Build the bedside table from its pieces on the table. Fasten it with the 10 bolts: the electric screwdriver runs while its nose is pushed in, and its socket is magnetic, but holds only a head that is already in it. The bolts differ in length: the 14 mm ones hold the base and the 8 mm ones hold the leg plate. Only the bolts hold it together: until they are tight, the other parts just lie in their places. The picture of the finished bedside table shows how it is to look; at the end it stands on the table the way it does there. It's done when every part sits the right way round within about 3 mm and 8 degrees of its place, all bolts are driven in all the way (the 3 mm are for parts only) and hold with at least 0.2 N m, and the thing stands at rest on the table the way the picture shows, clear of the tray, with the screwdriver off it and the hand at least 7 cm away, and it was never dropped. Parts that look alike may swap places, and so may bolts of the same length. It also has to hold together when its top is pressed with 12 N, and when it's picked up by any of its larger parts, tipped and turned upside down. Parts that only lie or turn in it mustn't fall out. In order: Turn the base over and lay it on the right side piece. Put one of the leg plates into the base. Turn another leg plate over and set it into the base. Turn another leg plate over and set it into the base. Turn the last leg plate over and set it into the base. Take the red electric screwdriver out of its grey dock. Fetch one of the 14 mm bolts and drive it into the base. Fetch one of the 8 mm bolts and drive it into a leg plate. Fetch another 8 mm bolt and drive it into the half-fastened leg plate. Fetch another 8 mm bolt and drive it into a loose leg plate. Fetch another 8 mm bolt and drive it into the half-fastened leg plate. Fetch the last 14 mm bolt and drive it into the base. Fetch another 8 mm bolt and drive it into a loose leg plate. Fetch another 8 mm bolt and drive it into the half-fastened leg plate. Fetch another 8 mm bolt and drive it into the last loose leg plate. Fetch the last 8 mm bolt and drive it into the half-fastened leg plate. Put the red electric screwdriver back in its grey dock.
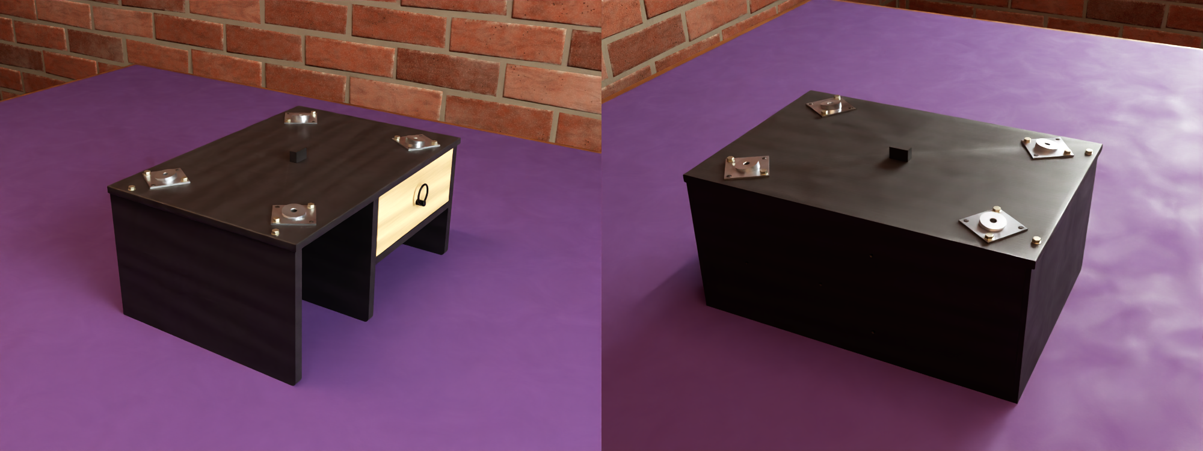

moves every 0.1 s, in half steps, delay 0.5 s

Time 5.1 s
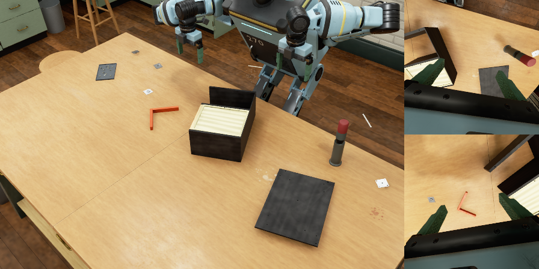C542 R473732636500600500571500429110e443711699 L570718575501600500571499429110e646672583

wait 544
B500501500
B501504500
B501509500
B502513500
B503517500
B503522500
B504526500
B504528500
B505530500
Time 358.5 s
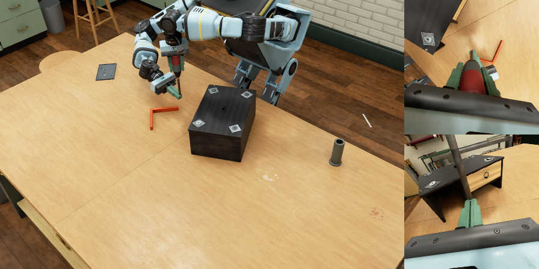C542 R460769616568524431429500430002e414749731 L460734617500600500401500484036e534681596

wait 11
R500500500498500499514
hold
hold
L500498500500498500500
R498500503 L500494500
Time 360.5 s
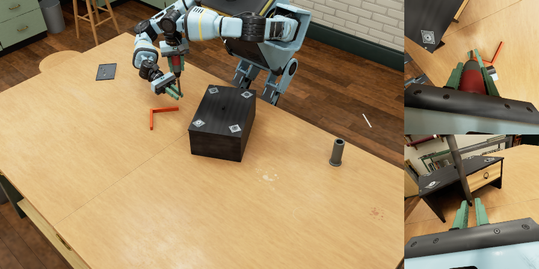C542 R460769616568524431429500430016e414749731 L460735617500600499401500483036e534681596

R442498559532508493500 L512458500500508500500
R433502565539512493500 L530464497500520500500
R429504572545516492500 L557476494500536500500
R428506574547518491500 L580488491500548500500
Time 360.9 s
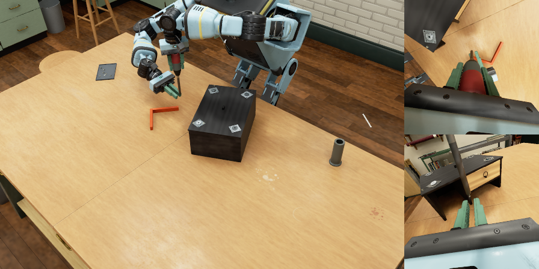C542 R456768620568526431428502430007e413747734 L460730617500600500402500483036e534679597

R430504575546518493500e488440551 L593492488500556500500
R429506577546520493500 L597496485501562498500e585508462
R429506577545524494500 L596496487501564498500
R428506578544526496500 L597496490500564500500
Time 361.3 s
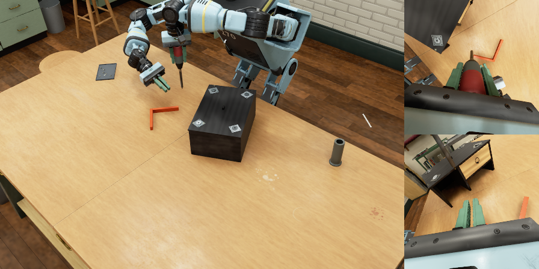C542 R442768634563541434423525442007e408736747 L467723616500600499400500499036e540676594

R428506578543526495500 L598500488500564500500
R425506576541528497500 L598502484501564498500
R423508575540530498500e505470531 L598504484499564497500
R426508574540532498500 L594504486498560499500e588528489
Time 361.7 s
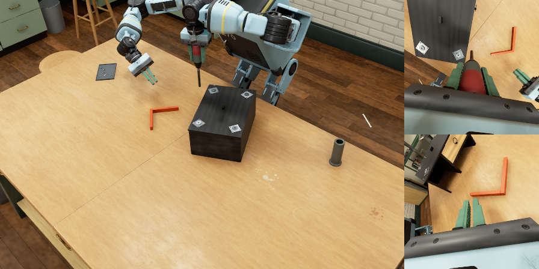C542 R426770651556559442417546468007e406724758 L487722614500600500410500543036e558679585

R428508578539534500500 L589504490500556500500
R426508577537534504500 L574508493501548498500
R424512573537536504500 L551520496501532498500
R425514572535538504500 L527522497501518498500
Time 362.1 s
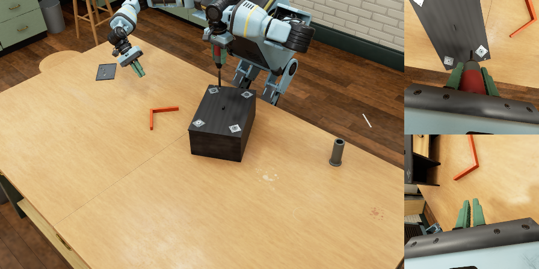C542 R410771668546575452416554502007e408718767 L509723610500600499440500580036e577685580

R427514573534538506500 L510522499
R427514576531538507500 L503516502
R427516576529540510500 L502508501
R427520576528540512500e502492508 L500502500
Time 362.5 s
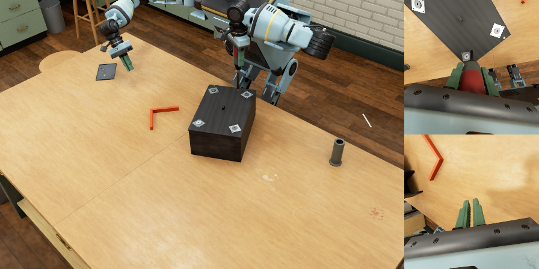C542 R393773685534587465421547540007e409714772 L525726609499600499471501596036e593692579

R426524574528540512500
R428528571527542514500
R430536568524542514500
R440540558520536514500
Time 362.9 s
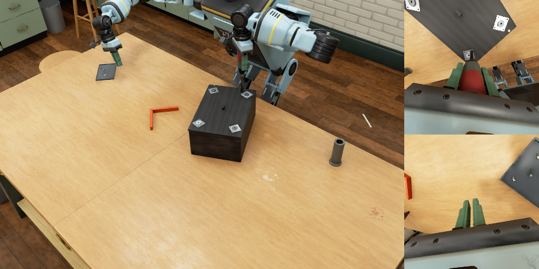C542 R377776701521595478436530571007e410713776 L527729609500600500474500597036e594694579

R455542545513526513500
R474536529509516508500
R489524514504508505500
R497512505
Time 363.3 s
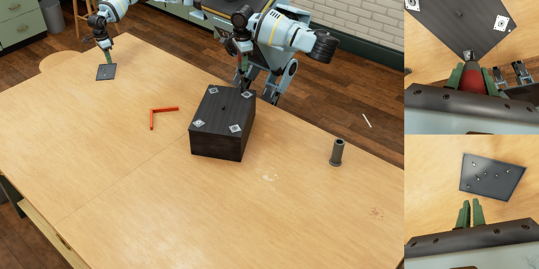C542 R361783718507600493461509592007e410713776 L527730608500600500474500597036e594694579

R500506500
hold
hold
hold
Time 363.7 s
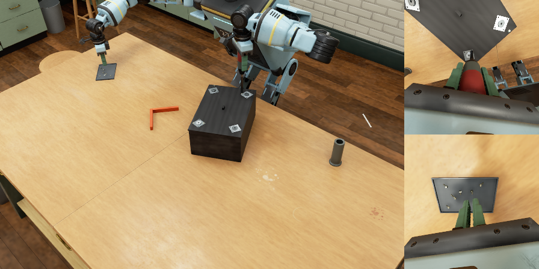C542 R354790725500600500474500597007e410715774 L526730608500600500474500597036e594694579

hold
hold
hold
hold
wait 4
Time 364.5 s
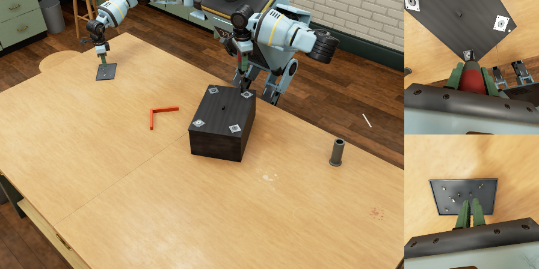C542 R354791725500600500474500597007e410715774 L526730608500600500474500597036e594694579

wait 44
R501504503
R501510503500502500500
R499518502500504500500 L502500501
R500522500500504500500
R500522500 L501502503
R500518500500502500500 L499504502
R502514501 L500506500
R502512501e499496495 L502506501
R500508500 L502504501
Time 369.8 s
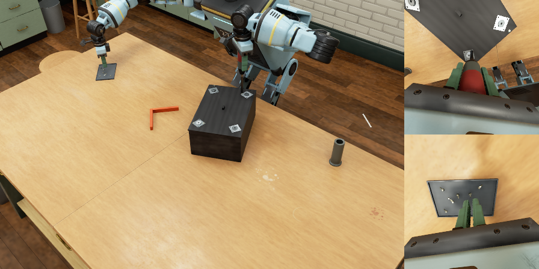C542 R354794725500600500476500597007e410717774 L527730609500600500474500597036e595694579

L500504500
hold
R499500502500500500493 L500502500
hold
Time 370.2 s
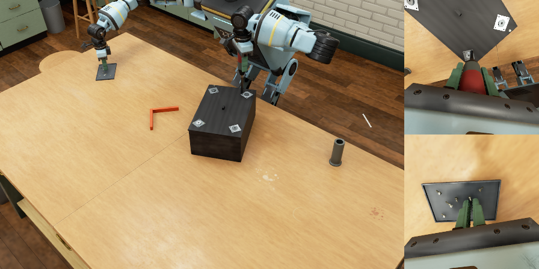C542 R355797725500600500477500597007e409717773 L527731609500600500474500597036e595694579

hold
hold
hold
hold
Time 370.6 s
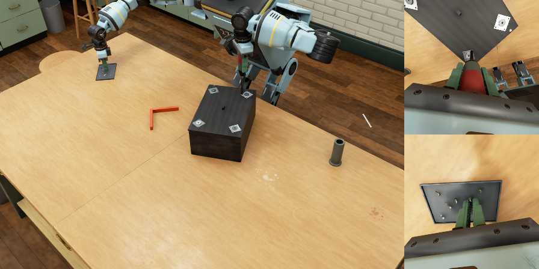C542 R354798725500600500477500597007e409717773 L527732609500600499474501597036e595694579

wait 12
R500494500 L500504500
R501486498 L500506500
R511472490497494498500 L500510500
R523462477494486494500 L502510501
R540462456490476489500 L502508501
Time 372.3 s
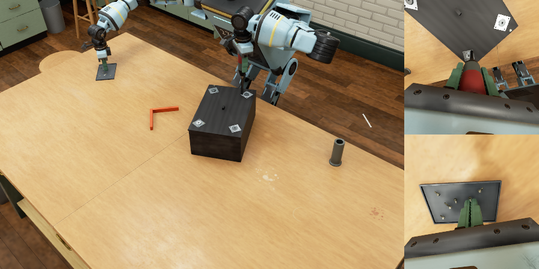C542 R354798725500600500477500597002e409717773 L527732609500600499474501597036e595694579

R557466439483466485500 L500508500
R568472429479460485500
R574478423476458486500
R576484419473458486500
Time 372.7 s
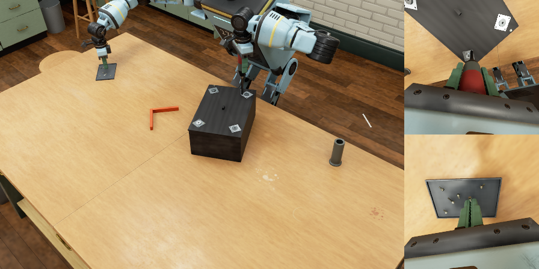C542 R357792723502600497472503596002e410715774 L527732609500600499474501597036e595695579

R575490417471458490500e495500488 L500508500
R577494418470460492500
R579494417468460491500
R578496419467460492500
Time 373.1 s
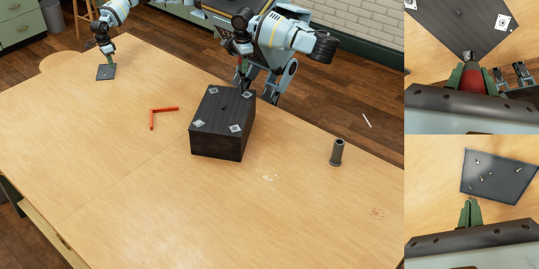C542 R371786708514598485447520583002e410715775 L527733609500600499474501597036e595695579

R577498420466462494500 L500508500
R577498420465464496500e493514477
R576498422463464499500 Le504502500
R576498422461466500500 L503506499
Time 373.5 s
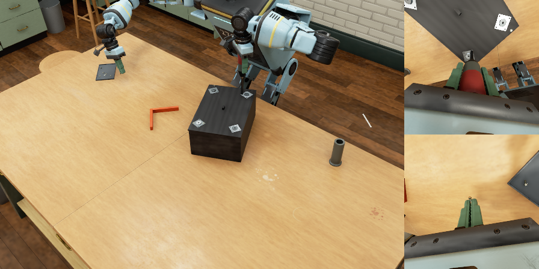C542 R388784690528591471427540556002e409716771 L527733609500600499474501597036e595695579

R576496419461468500500
R578504423461468500500 L500510500
R574498423459470503500
R574498423457472505500 L500508500
